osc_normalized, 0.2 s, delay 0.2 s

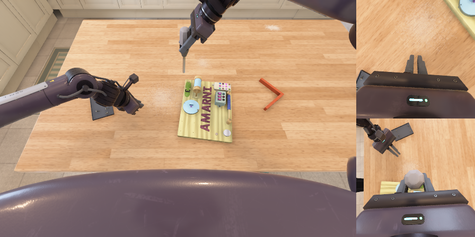R 616 -17 258, 1 56 -83, 100 0 1, 34. L 503 169 50, 38 -27 -88, -75 -65 -13, 9. Base. Head 0 62. Camera 121 1 640, 46 0 -89, 0 -100 0

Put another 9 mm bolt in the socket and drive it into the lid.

[-0.087, 0.122, 0.017, 0.000, 0.000, 0.000, 1.00, 0.070, 0.248, -0.015, 0.092, 0.086, -0.087, 0.83, 0.000, 0.000, 0.000, 0.000, 0.000]
